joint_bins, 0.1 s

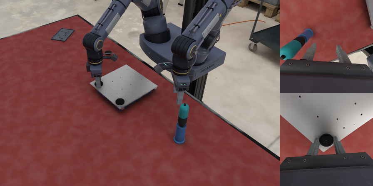R joints -37 66 -29 61 9 65 51, 574 16 55, -1 0 -100, 54 84 -1, 40. L joints 22 16 4 93 -22 66 -44, 431 398 163, 0 0 -100, -55 -83 0, 58. Torso joints 430. Base. Camera 1029 912 872, -46 -58 -67, -79 62 0

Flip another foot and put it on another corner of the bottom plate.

127 122 127 133 127 129 127 134 124 128 130 131 127 127 132 134 128 128 128 128
